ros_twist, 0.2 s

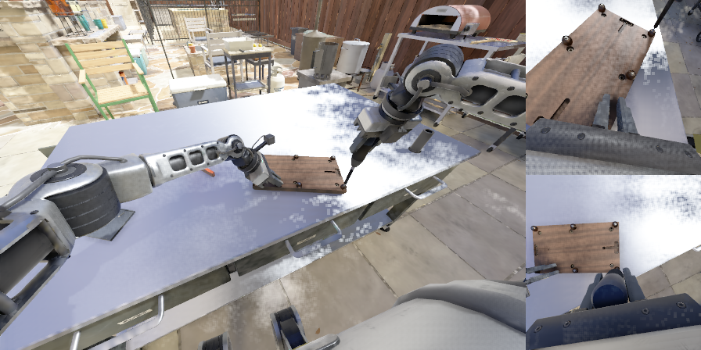R 404 -393 187, 31 -6 -95, -18 -98 0, 34. L 483 -192 42, -5 -66 -75, -100 6 0, 14. Base. Head -18 45. Camera 118 -25 466, 67 -21 -71, -30 -95 0

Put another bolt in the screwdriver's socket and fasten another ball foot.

right_twist: {linear: {x: 0.005, y: 0.009, z: -0.005}, angular: {x: 0.00, y: 0.00, z: 0.00}}
right_gripper: {position: 0.024}
left_twist: {linear: {x: 0.000, y: 0.000, z: 0.000}, angular: {x: 0.00, y: 0.00, z: 0.00}}
left_gripper: {position: 0.014}
cmd_vel: {linear: {x: 0.000, y: 0.000}, angular: {z: 0.00}}
head: {pan: 0.00, tilt: 0.00}
